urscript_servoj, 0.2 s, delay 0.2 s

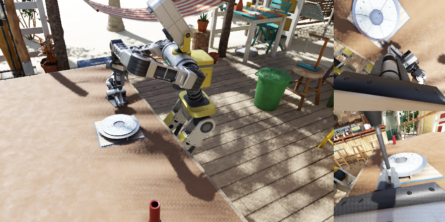R joints 61 49 -93 95 -11 48 -114, 380 -37 80, -14 98 -12, 99 14 -1, 9. L joints 113 11 -97 96 -67 86 -60, 379 -24 223, 0 -1 -100, 62 -79 1, 33. Torso joints 336. Base. Camera 498 1232 873, -25 -79 -55, -96 28 4
servoj([1.0589, 0.8603, -1.6297, 1.6660, -0.1931, 0.8326, -1.9974]) # right
rq_move(233) # right
servoj([1.9717, 0.1953, -1.6851, 1.6700, -1.1767, 1.4929, -1.0385]) # left
rq_move(178) # left
set_torso([0.336])
set_base([0.000, 0.000, 0.0000])

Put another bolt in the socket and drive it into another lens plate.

servoj([1.2380, 0.9735, -1.7892, 1.7446, -0.2744, 0.7865, -1.7399]) # right
rq_move(235) # right
servoj([2.0012, 0.2615, -1.7035, 1.7373, -1.1593, 1.4901, -1.0448]) # left
rq_move(201) # left
set_base([0.000, 0.000, -0.0001])
